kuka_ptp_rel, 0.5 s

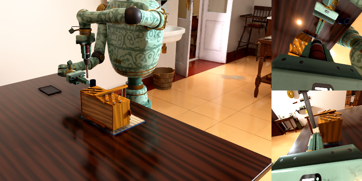R joints 23 -11 -2 72 108 -109 125, 444 56 153, -9 99 -12, 100 9 0, 2. L joints 108 23 -100 101 -110 100 -30, 443 67 313, 0 0 -100, -97 -26 0, 35. Torso joints 370. Base. Camera 1432 1478 757, -65 -67 -36, -72 70 1

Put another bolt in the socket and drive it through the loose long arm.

R: PTP_REL {A1 -0.16, A2 0.20, A3 -0.86, A4 2.36, A5 0.36, A6 0.13, A7 2.25}
R: GRIP(0.0)
L: GRIP(25.4)
